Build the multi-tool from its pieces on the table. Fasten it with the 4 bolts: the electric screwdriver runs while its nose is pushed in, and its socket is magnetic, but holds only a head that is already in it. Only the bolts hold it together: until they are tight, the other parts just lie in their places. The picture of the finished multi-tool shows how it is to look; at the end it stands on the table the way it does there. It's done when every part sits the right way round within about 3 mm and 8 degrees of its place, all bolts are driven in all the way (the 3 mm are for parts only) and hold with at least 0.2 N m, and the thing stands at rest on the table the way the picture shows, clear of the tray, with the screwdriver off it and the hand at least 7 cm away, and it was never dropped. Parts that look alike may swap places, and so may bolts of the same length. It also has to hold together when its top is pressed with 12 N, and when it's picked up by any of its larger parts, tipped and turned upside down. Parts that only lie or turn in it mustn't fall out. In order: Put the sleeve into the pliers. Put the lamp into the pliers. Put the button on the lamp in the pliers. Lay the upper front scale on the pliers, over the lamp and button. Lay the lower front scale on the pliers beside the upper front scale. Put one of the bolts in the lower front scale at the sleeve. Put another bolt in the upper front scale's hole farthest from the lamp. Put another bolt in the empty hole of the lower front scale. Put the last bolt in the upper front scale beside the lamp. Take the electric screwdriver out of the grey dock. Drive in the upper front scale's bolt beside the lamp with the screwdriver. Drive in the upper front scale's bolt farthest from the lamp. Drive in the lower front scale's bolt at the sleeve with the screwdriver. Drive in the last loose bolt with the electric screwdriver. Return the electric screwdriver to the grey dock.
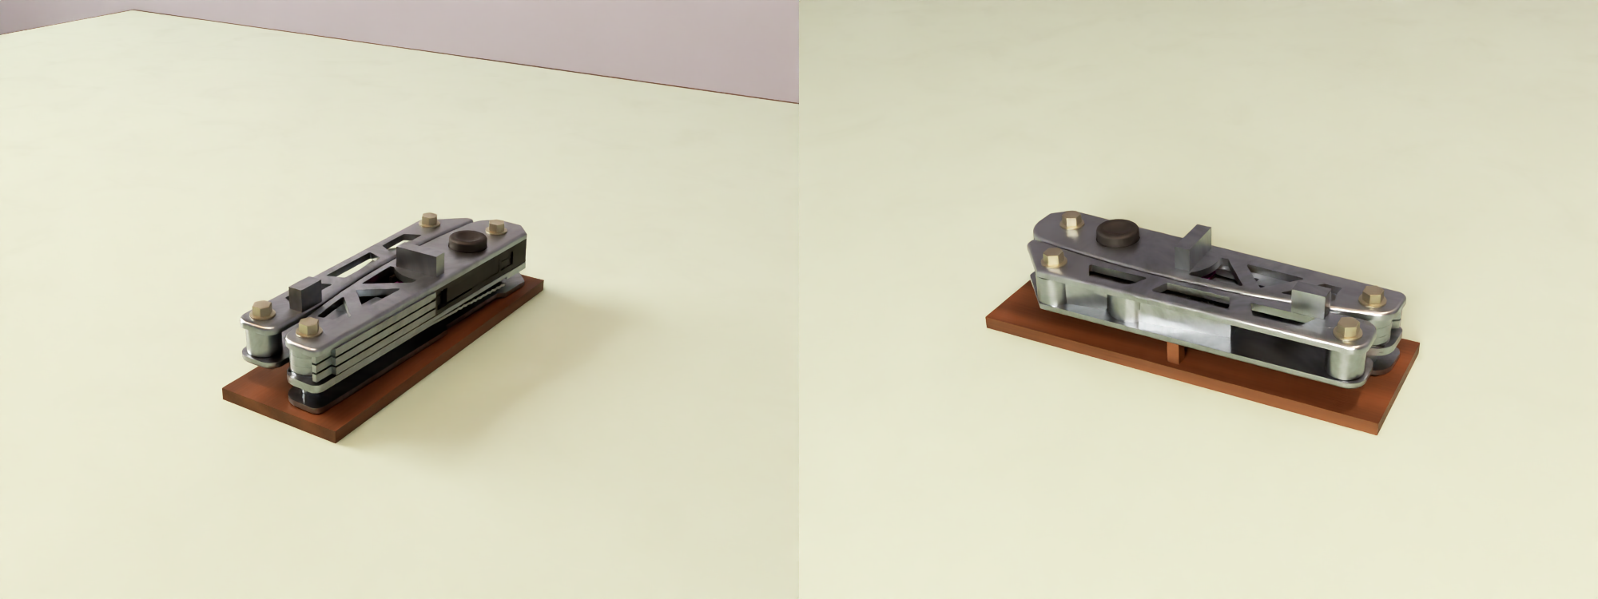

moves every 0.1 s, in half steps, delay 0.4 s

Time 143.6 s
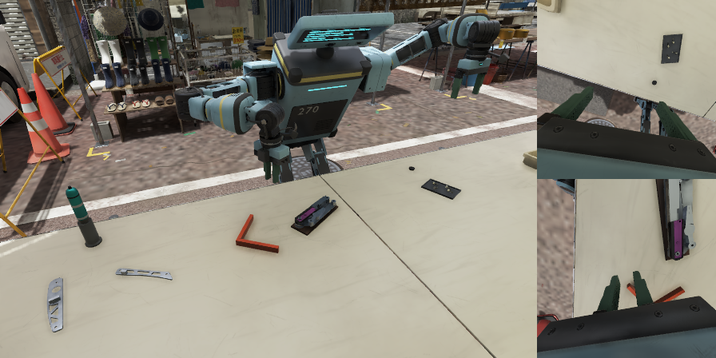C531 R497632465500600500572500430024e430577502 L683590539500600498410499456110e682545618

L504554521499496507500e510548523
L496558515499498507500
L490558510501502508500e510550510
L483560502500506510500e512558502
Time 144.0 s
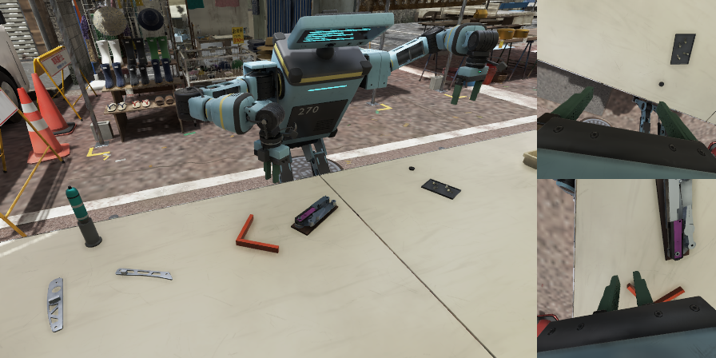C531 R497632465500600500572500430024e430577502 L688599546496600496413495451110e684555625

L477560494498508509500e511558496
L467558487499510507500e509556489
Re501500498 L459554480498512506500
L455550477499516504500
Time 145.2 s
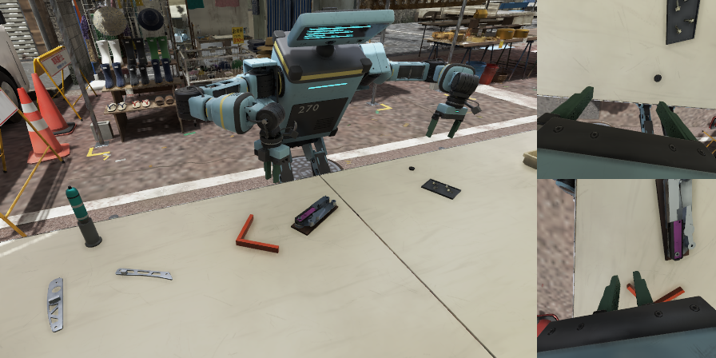C531 R497632465499600500572500430024e430578502 L667633539481598498405481473110e690586614

L459510477498522493500e499496456
L464510481498520493500e500496459
L467506484499518492500e498494460
L471502485498518490500e499488463
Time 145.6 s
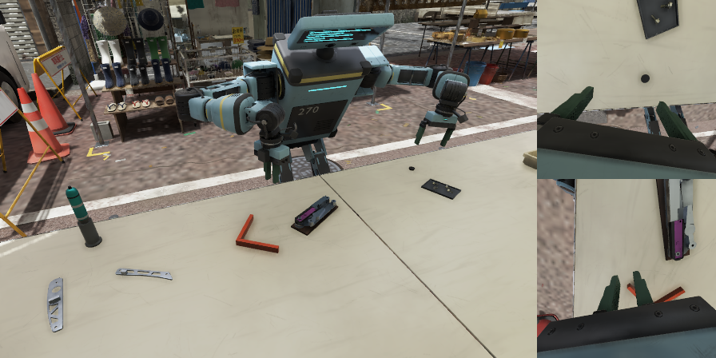C531 R497632465500600500572500430024e430576502 L656637532485599499402485490110e690588604

L476504488498516490500
L481502492499514492500e497490472
L485500493499512494500
L488502493499510494500e498486480
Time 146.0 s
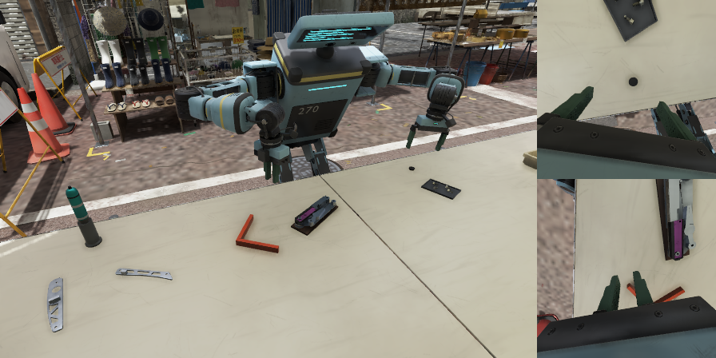C531 R497631465500600500572500430024e430577502 L648639528491600500401491505110e690586595

L491502495499508494500
L494498495499506494500
L496500499
Le500492497
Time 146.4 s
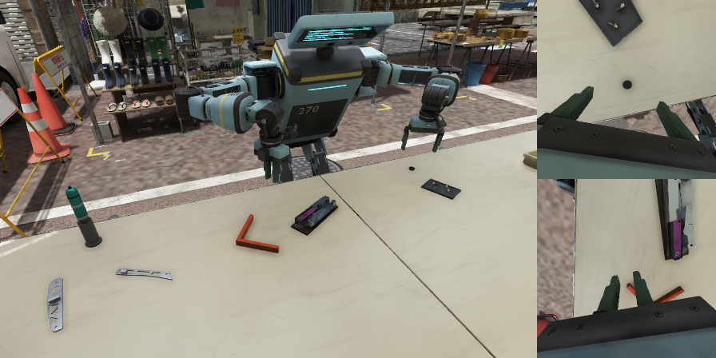C531 R497632465500600500572500430024e430577502 L644639526497600500401497516110e689584589

hold
hold
hold
hold
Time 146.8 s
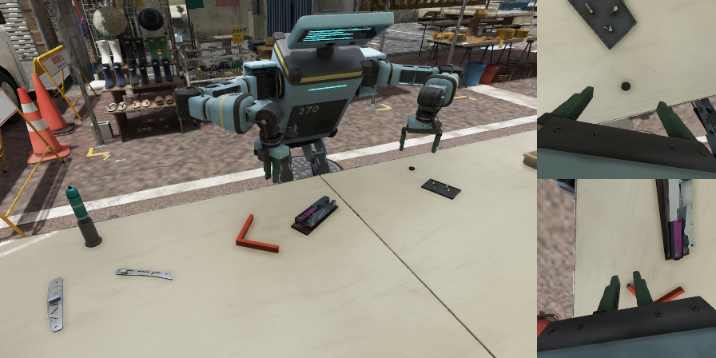C531 R497632465500600500572500430024e430577502 L643639525500600500402500519110e689583587

hold
L500500500500502500472
L501512498
L501528498500500500460
L498540499500500500460
L500546497500500500460
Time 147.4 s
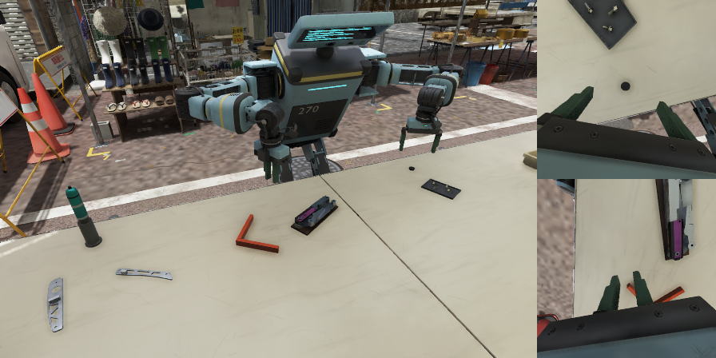C531 R497632465500600500572500430024e430577502 L643639525500600500402500519110e689583587

L500542500500500500472
L499532502
L499518502
hold
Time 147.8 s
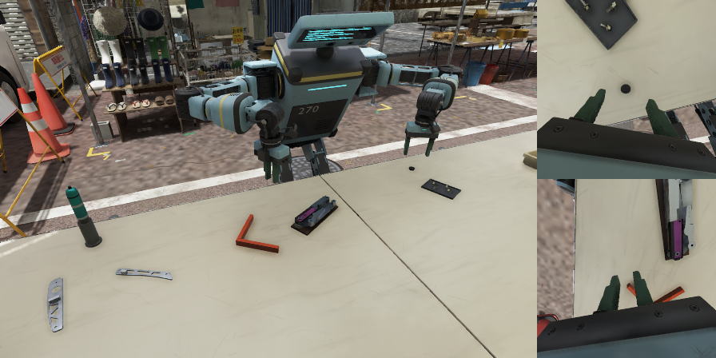C531 R497632465500600500572500430024e430577502 L643646525500600500402500520057e689586587

hold
hold
hold
hold
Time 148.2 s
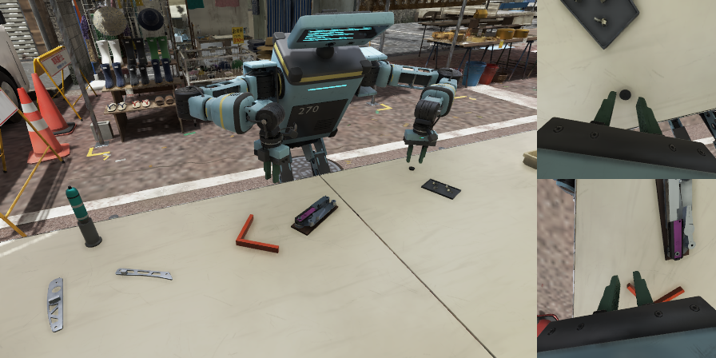C531 R497632465500600500572500430024e430577502 L643652525500600500402500520036e688588587

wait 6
L502502501500500500503
L503506503
L502512507500500500495
L501518508
L501522508
L501522506
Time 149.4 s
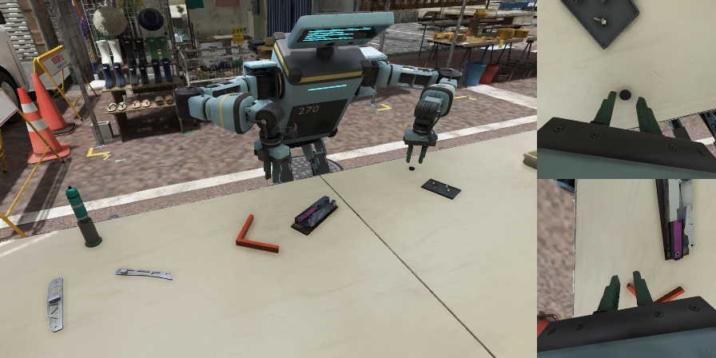C531 R497632465500600500572500430024e430577502 L643652525500600500402500520039e689588587

L502522504
L500518503
L499514502
L500510500
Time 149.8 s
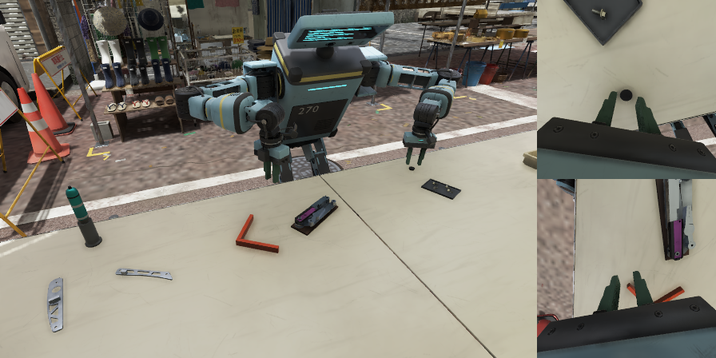C531 R497632465500600500572500430024e430577502 L643656527500600500402500520034e689589588

L501506498
L501504498
hold
hold
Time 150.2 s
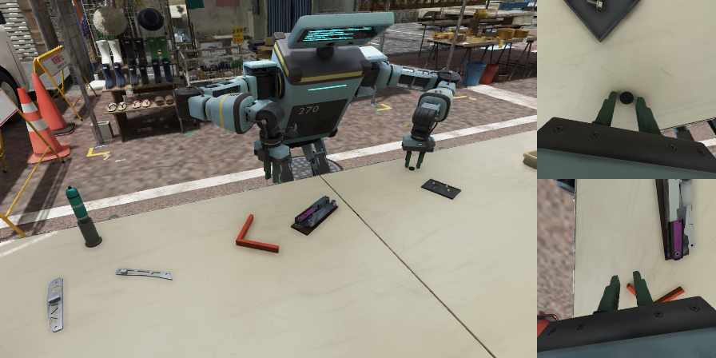C531 R497632465500600500572500430024e430577502 L643660527500600500402500520034e688590588

L500498500500500500496
hold
L500500500500500500496
hold
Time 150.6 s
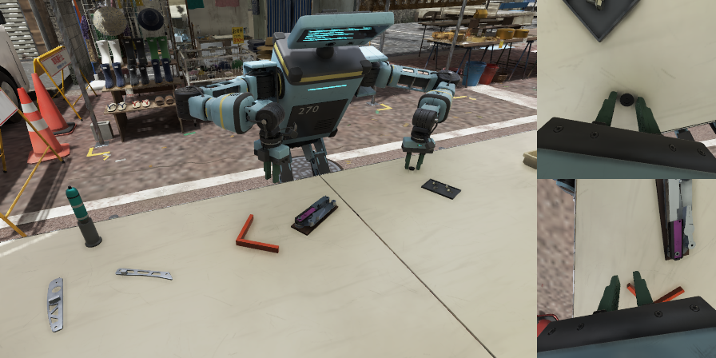C531 R497632465500600500572500430024e430577502 L644661527500600500402500520034e688591588

L500500500500500500496
hold
L500500500500500500496
hold
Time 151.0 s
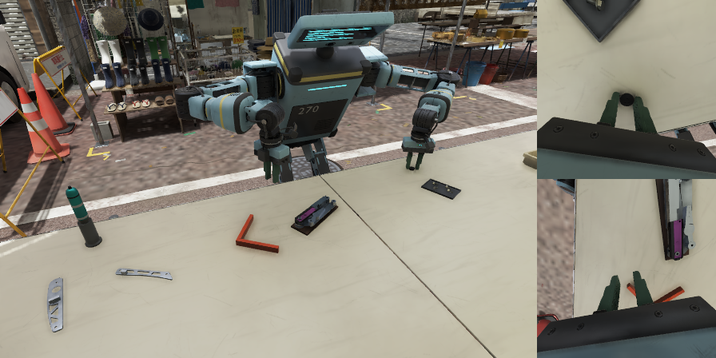C531 R497632465500600500572500430024e430577502 L644660527500600500402500520026e688591588

L500500500500500500496
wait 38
R503496500 L500496500
R513484500503500497500 L498480499
R526474500506498489500 L495462493500498503500
R545468498511498480500 L483450479498498512500e500480490
R567468497515500471503 L466446462500498523500
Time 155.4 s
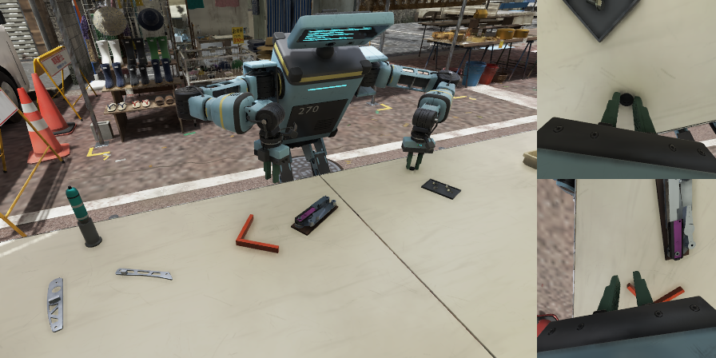C531 R497632465500600500572500430024e430577502 L644660527500600500402500520023e688591588

R587468498520500462500 L451444446499496533500
R601468496525500456504 L442444435499496540500
R607466494529502451500e535510472 L437444432496494543500
R607468494530506450504 L435446427495492547500e488504460
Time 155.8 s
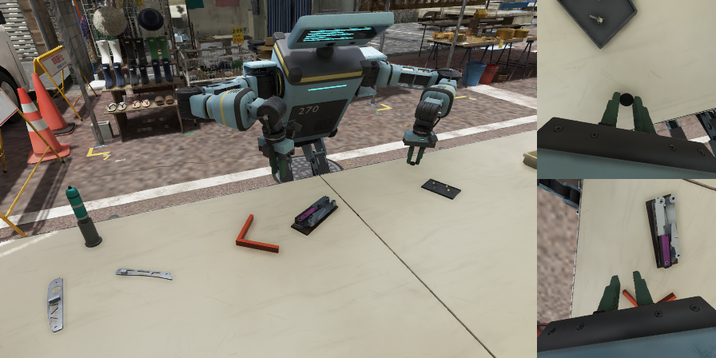C531 R507625465513599508572496431027e433576499 L640650523491600499402491519023e688587586

R603466493530508450500 L436448426496492550500
R599466492532510451500 L436446423496490550500
R594470491533512452500 L434450426497490552500
R591470488535514453500 L434446426496488553500
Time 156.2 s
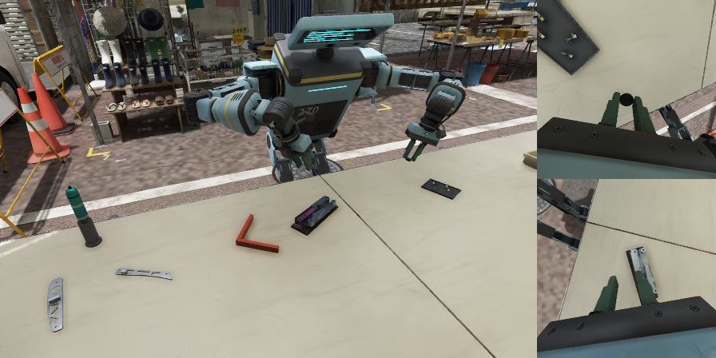C531 R530618464546585527567486427035e442578493 L626638508460592497409461515023e686588577

R588470489536516455500 L434446426496486553500e476530463
R588472489535516456506 L435446425497484554500
R583474489534518461500e544574497 L436446423498482557500
R573476489533518465496e543584504 L439448426499482556500
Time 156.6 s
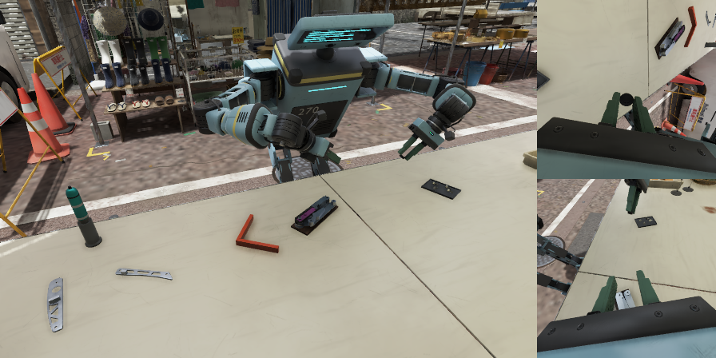C531 R551610462574554539555483418035e450587488 L612626491429569490430429510023e681593567

R560480489529516470500 L447450429502482552500
R546484491524512476500e535558508 L453458437501484547500
R533488493517510483500 L462466449502486540500
R522494495512508489500 L470474461503488531500
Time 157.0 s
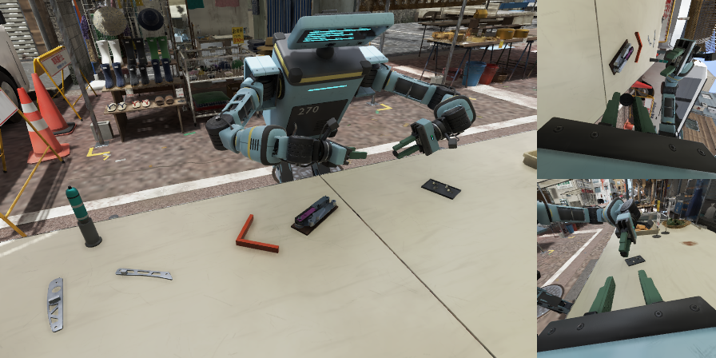C531 R569604460590519538540492409039e460602487 L598614475409535479464407504023e674602558

Re510516503 L480480474502492522500e472534487
R503500500 L488486483502494514500
hold
L498498499
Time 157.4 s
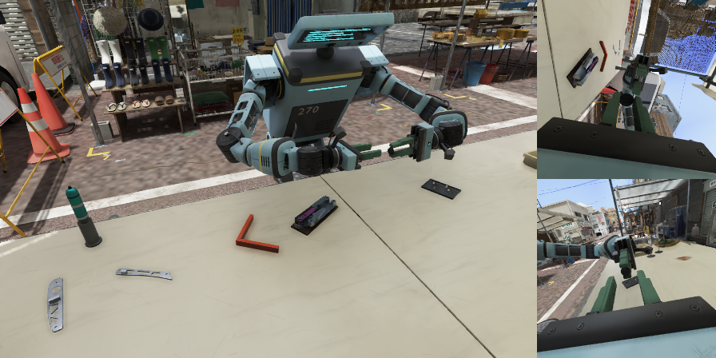C531 R577602458595501532532500405037e466611488 L589606463405506470493400500023e666611552

hold
hold
L500500500
hold
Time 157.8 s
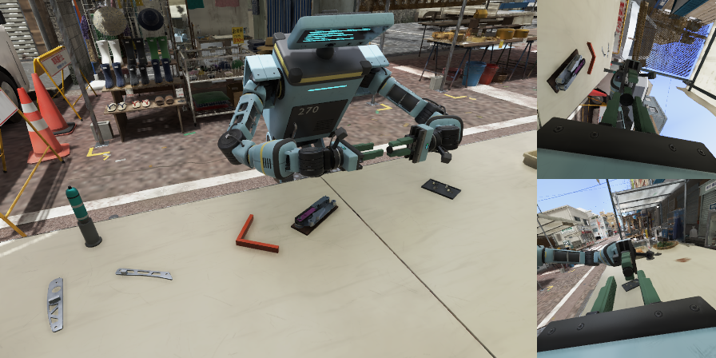C531 R577602458595501532532500405037e466612488 L588604460406501467499400500023e663614551

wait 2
L500500500499500502500
hold
R500500500500500500496
R504502501
R515506504500500500497
R522510508501498498500e523520503
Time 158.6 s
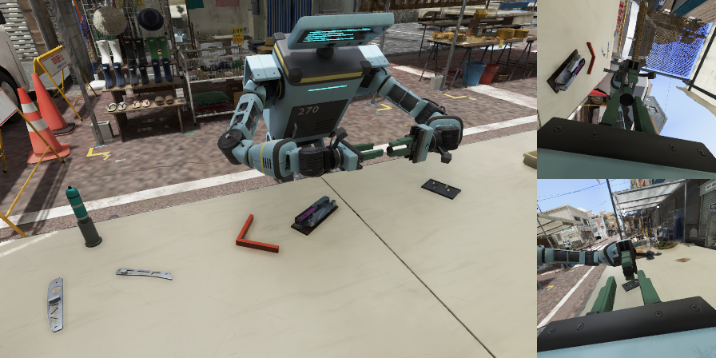C531 R577602458595501532532500405037e466612488 L588604460406500467500400500023e663614551

R525510507e531528507
R526508506
R525502507
R522502508
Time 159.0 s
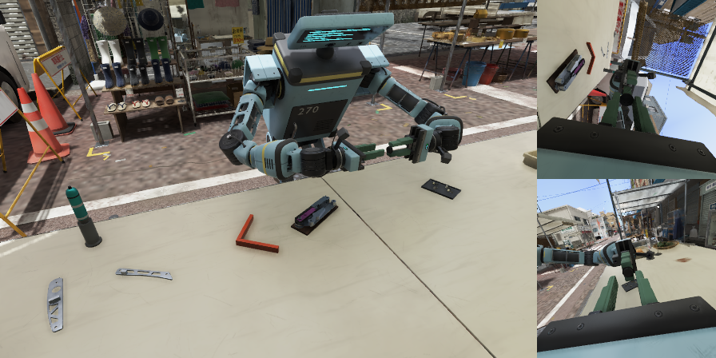C531 R580603459594500533533500406032e469614489 L588604460406500467500400500023e663614551

R519500505
R515500504
R509500502
R504500501
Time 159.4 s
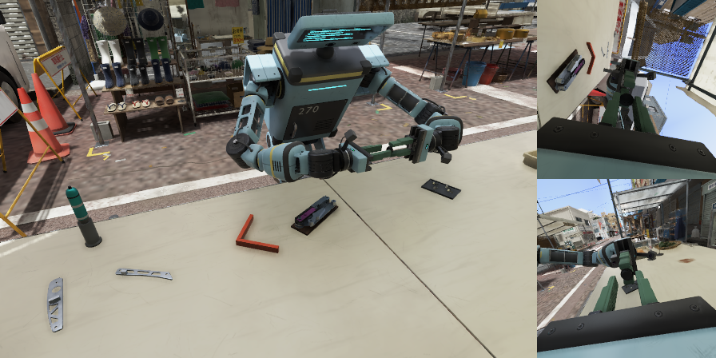C531 R586604460594500533533500406032e474616489 L588604460406500467500400500023e663614551

hold
hold
R500500500500500500496
hold
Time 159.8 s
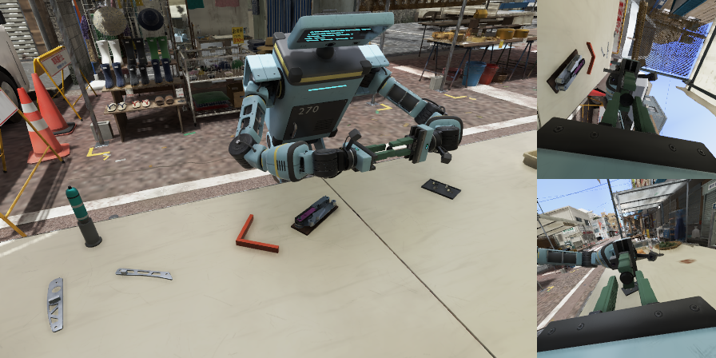C531 R588604461594500533533500406032e476616489 L588604460406500467500400500023e663614551

R500500500500500500496
hold
R500500500500500500496
hold
R500500500500500500496
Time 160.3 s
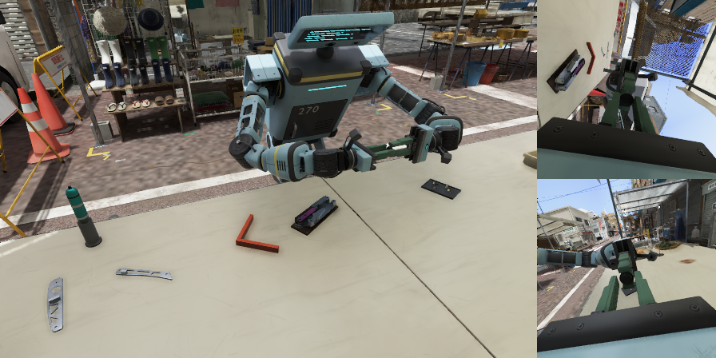C531 R588604461594500533533500406024e476616489 L588604460406500467500400500023e663614551

hold
R500500500500500500496
hold
R500500500500500500496
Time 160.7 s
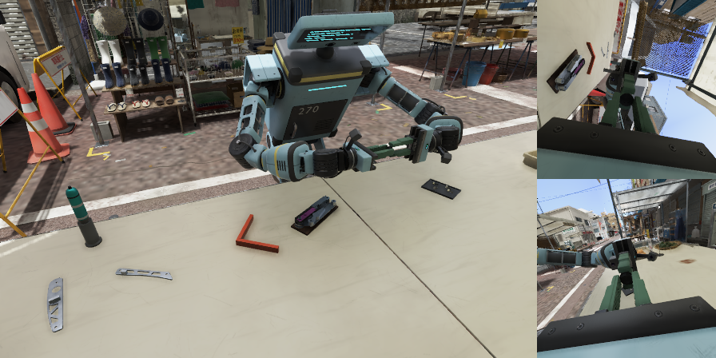C531 R588604461594500533533500406019e476616489 L588604460406500467500400500023e663614551

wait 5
L500500500500500500514
L500500500500500500507
hold
hold
hold
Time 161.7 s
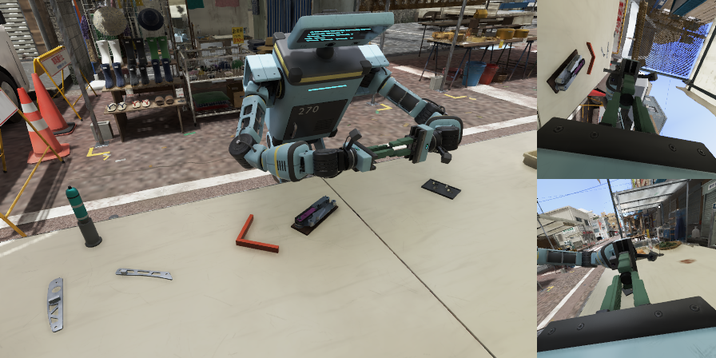C531 R588604461594500533533500406018e476616489 L588604460406500467500400500032e663614551

L503500503
L507500503
L516500505e504508508
L524500509
L532500511e506512515
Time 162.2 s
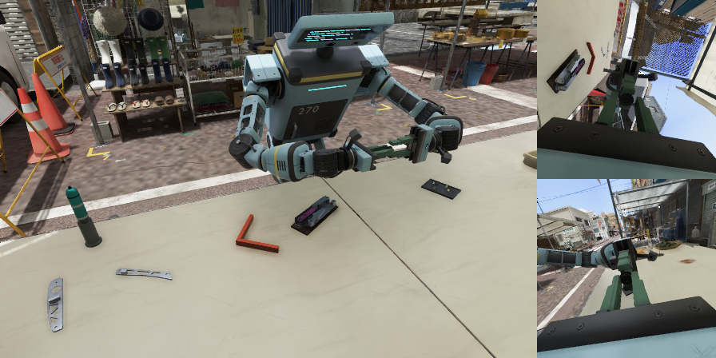C531 R588604461594500533533500406018e476616489 L588604460406500467500400500030e663614552

R500500500 L534498512
L534502509
L528502507
L518502507
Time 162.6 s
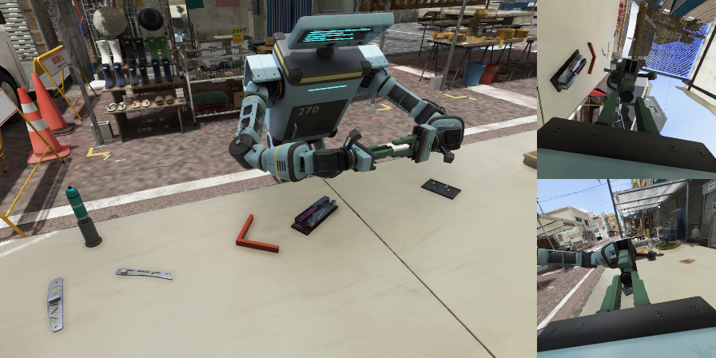C531 R588604461594500533533500406018e476617489 L592604462406500467500400500030e664616554

L509500505
hold
hold
hold
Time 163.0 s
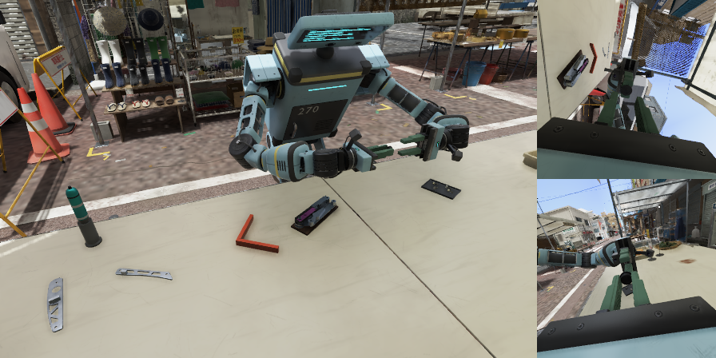C531 R588604461594500533533500406018e476617489 L599605464406500467500400500030e666616557

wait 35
L502500501
R490506500491498505500 L511504509503504493500
R476514498481494511500 L521508519508508483500
R460522499471488517500 L532514533513510474500
R448530497460484524500 L542522549516512464503
R440536495453480529500 L555526559522512456500
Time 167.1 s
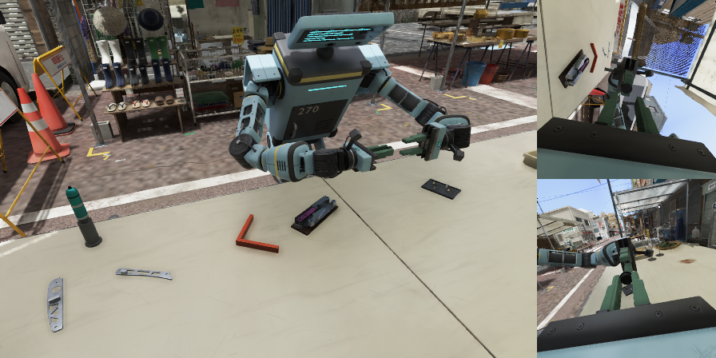C531 R588604461594501533533500406018e475616488 L600605465405501468499400500030e667615557

R434538493452478531500 L564528564527510450496
R431540491453478534500e475450490 L568528565528504446500e541428533
R430540488454476535500 L571528565528498446496
R429540487456476536500 L571526565528492446496
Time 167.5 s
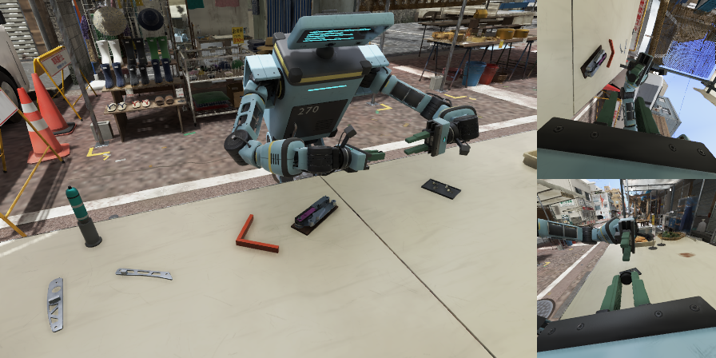C531 R578610460589524539543482412018e470609486 L608608473406525476477403490033e675605562

R429542487457476537500 L571526565528488446497
R427544485457476537500e478462498 L572526563527482447500
R428546484459476539500 L574526564526478449500
R424546483461476543500 L575524563522474451500
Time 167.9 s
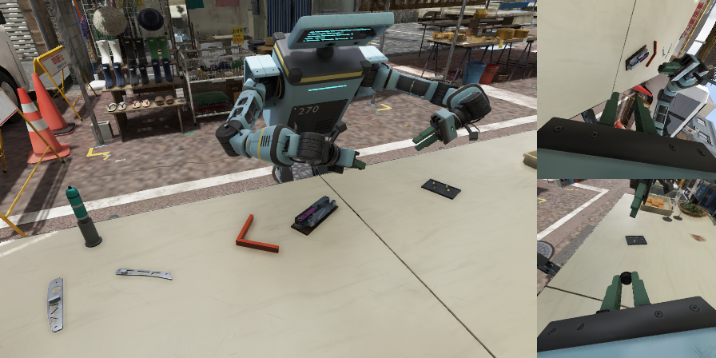C531 R563619458572558538564467431018e465599485 L623615488424563487442424471025e683592570

R423548484462476544500 L572526560519472451500
R423548484466478542500 L567528557516470454500e511478537
R426548484470480540500 L563528553514470460500
R437544486475484534500e488488503 L552528547509474466500
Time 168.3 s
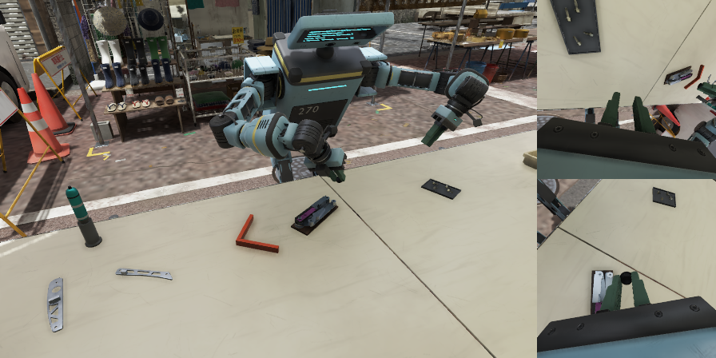C531 R547629454544586526584470455018e460593485 L639620502456589493425459449024e687584579

R450540488480488528500 L540528537507480472500
R468532492488492518500 L526524526504486483500
R482526493494496511500 L514520514502492491500
R493516497 L507512508
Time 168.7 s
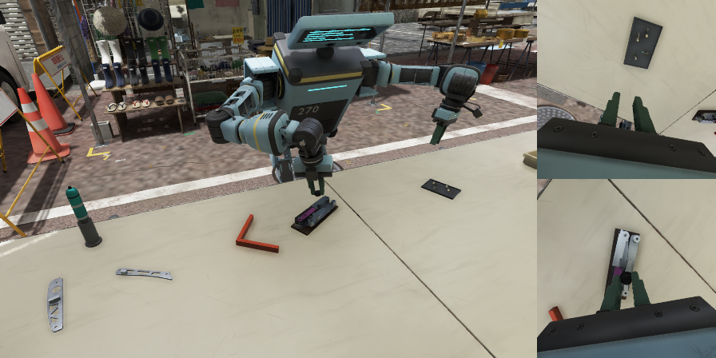C531 R530639451512599507596490475018e457590486 L654626514488599497431490429024e689582587

L502506501501500498500
L500502500
hold
hold
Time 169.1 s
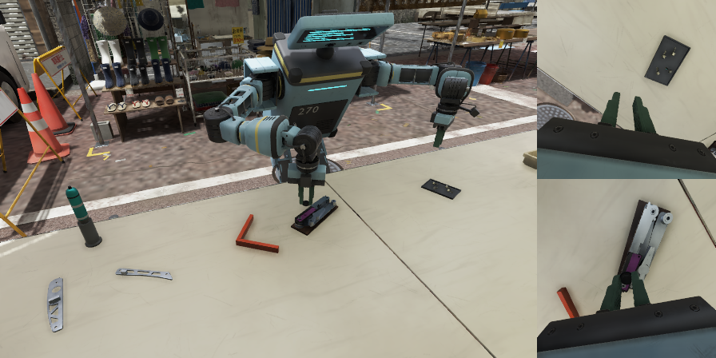C531 R523646449500600499598500480018e456591486 L659631519500600499437499422024e689582590

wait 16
R500502500
R500504497
R499506494
R501506493
R502506491
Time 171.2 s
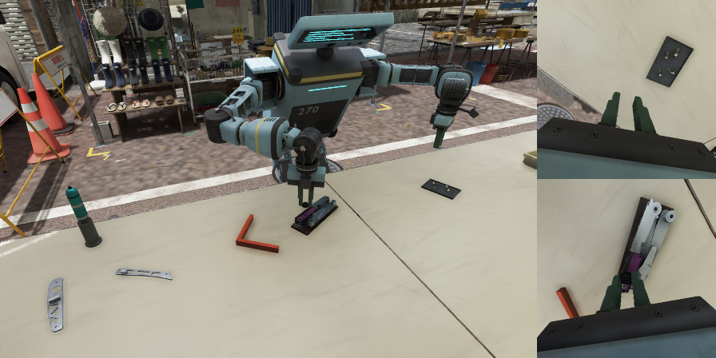C531 R523646449500600500598500480018e456591486 L659632519500600500437500423024e689582590

R502506491
R501508493
R499510494
R500510497
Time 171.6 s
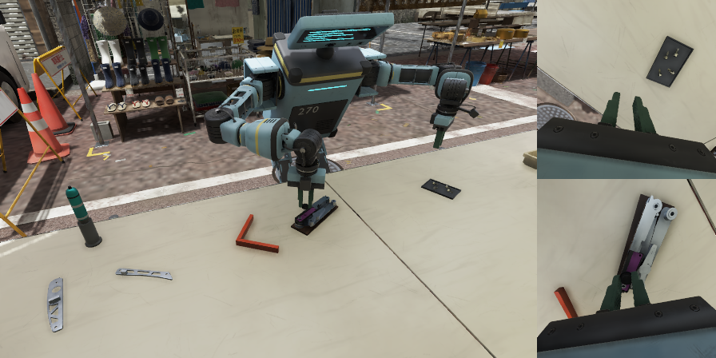C531 R524647448500600500598500480018e457591486 L659632519500600500437500423024e689582590

R500510497
R498510499
R498510499
R498510499
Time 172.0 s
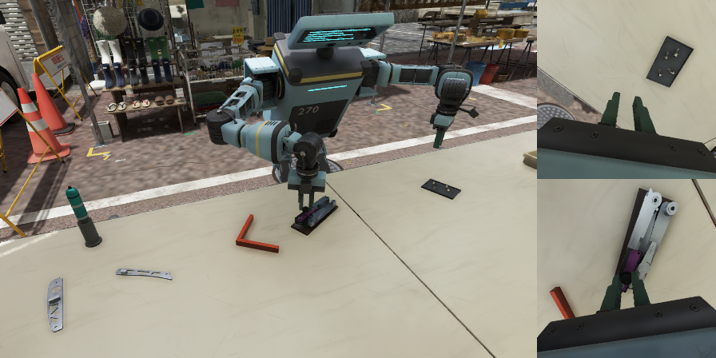C531 R524649446500600500598500480018e458592486 L659632519500600500437500423024e689582590

R500508500
R500506500
R500504500
R499504502
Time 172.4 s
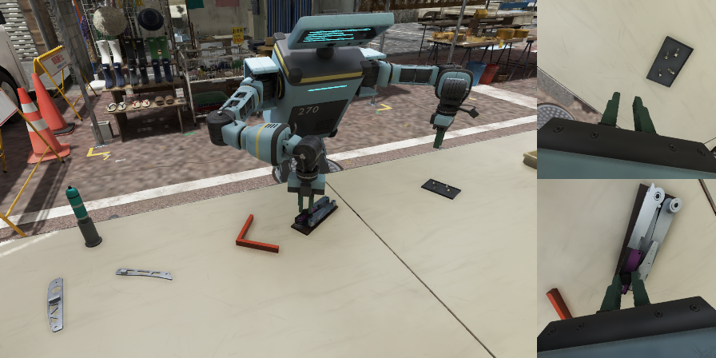C531 R523651446500600500598500480018e458593486 L659632519500600500437500423024e689582590

hold
R500502500
hold
hold
